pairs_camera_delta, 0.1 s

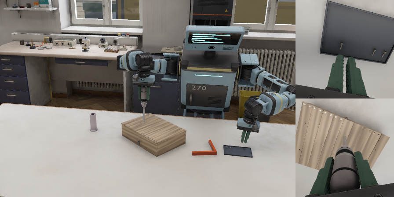R -21 -7 1670, 0 93 36, -97 -10 23, 33. L 526 228 1692, -9 89 44, -98 -17 13, 6. Base. Camera 1643, 1 -93 -37

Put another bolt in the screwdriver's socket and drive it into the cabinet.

R: position x=-44 y=+4 z=+16 rotation rx=+0.1 ry=+0.0 rz=+0.2 grip=-33 | L: position x=+4 y=+13 z=+6 rotation rx=-0.4 ry=-2.8 rz=-7.0 grip=+2
